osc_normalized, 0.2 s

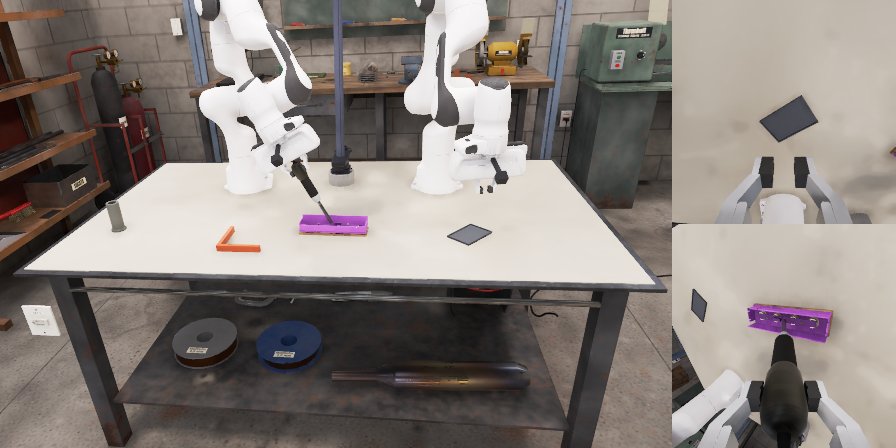R 427 -69 202, 5 47 -88, -6 -88 -47, 35. L 498 458 170, -1 0 -100, 23 -97 0, 18. Camera 1770 240 674, -89 -14 -43, -13 99 -5

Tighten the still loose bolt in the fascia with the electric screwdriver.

[0.000, 0.001, 0.016, 0.000, 0.000, 0.000, 0.99, 0.000, 0.000, 0.000, 0.000, 0.000, 0.000, 0.56]
